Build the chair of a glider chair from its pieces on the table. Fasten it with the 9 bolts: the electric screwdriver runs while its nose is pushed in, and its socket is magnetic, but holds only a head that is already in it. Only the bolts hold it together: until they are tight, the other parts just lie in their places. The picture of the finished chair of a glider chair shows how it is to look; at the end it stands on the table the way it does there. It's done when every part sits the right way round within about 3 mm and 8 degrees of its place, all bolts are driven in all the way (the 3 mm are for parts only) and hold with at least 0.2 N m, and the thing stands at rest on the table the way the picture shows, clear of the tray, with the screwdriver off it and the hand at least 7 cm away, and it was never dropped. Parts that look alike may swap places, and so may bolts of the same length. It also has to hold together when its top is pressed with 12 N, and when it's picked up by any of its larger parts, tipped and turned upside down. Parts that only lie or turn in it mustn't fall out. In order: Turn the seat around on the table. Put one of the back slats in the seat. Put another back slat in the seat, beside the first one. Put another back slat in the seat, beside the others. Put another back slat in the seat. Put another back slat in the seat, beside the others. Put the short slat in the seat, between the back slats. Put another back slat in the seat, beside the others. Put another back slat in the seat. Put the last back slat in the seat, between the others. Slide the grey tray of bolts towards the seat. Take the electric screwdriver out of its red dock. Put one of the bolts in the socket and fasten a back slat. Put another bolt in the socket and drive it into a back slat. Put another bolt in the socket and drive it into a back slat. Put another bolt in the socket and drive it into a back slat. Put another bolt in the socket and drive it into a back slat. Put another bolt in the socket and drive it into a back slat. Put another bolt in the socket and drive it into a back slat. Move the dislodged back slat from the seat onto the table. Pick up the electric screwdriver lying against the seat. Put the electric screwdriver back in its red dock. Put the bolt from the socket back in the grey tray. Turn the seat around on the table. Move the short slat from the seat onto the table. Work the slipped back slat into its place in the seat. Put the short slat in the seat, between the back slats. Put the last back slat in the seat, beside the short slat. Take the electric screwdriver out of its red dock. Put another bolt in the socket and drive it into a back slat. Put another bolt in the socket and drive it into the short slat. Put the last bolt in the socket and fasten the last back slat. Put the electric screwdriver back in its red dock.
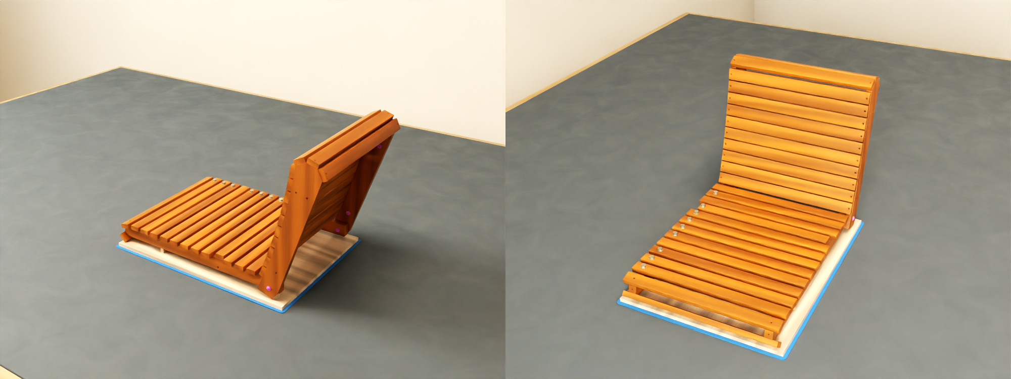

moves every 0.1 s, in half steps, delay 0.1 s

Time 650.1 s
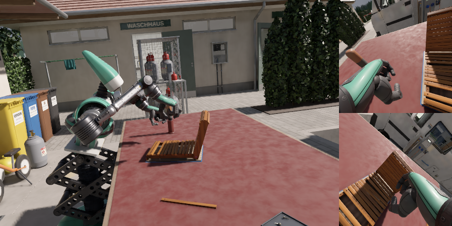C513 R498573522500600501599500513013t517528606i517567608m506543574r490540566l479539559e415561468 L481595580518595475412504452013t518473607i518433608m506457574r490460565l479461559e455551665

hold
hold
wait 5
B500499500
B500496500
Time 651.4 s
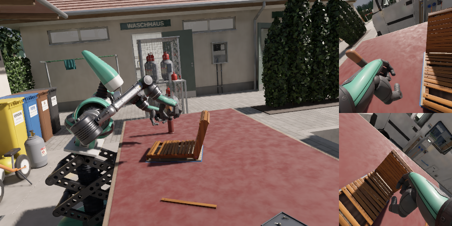C513 R498573519500600500599500513013t517528606i517567608m506543574r490540566l479539559e415561465 L482594578518595475413504452013t518473607i518433608m506457574r490460565l479461559e455551662

B496469500
B496465500
L498500499 B495460500
B495455500
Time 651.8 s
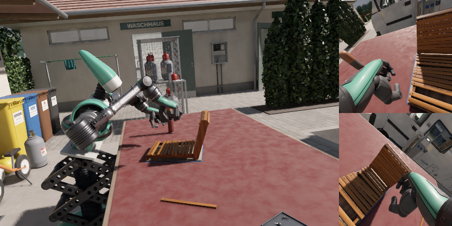C513 R498573507500600500599500513013t517528606i517567608m506543574r490540566l479539559e416561453 L482595566518595475413504452013t518473607i518433608m506457574r490460565l479461559e455551651

B494451500
B494448500
B494445500
B493442499
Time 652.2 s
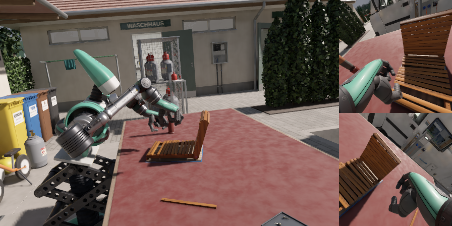C513 R499573488500600500599500513013t517528606i517567608m506543574r490540566l479539559e416561434 L482595547518595476413505452013t518473607i518433608m506457574r490460565l479461559e455551631

B493439500
B493437500
B493435500
B492434499
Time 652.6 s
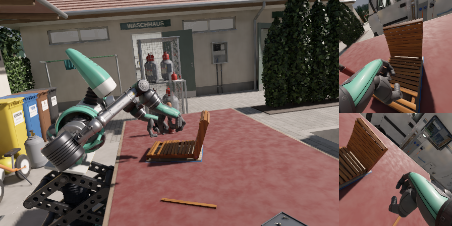C513 R499573464500600501599500513013t517528606i517567608m506543574r490540566l479539559e417561410 L483594523519595476413505452013t518473607i518433608m506457574r490460565l479461559e456551607

B492434500
B492434500
B492434500
B492434500
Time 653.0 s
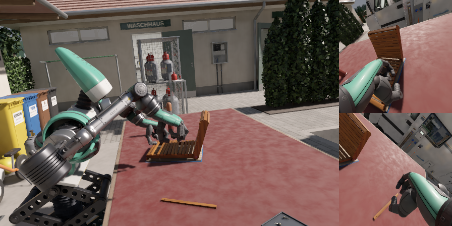C513 R499573437500600501599500513013t517528606i517567608m506543574r490540566l479539559e417561383 L483595496518595476412505452013t518473607i518433608m506457574r490460565l479461559e456551581

B493435500
B493437500
B493439499
B493442500
